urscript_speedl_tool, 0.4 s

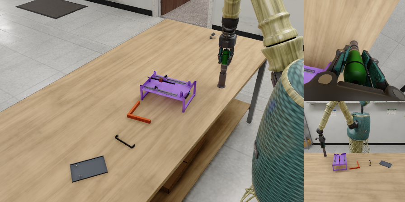R 384 770 1369, 2 100 0, 89 -1 -46, 35. Base. Camera 946, -2 61 79, 100 3 0

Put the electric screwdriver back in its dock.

speedl(in_tool([-0.002, 0.000, 0.006, 0.00, 0.00, 0.00]), a=5)
rq_move(254)
set_base([0.000, 0.000, 0.000])
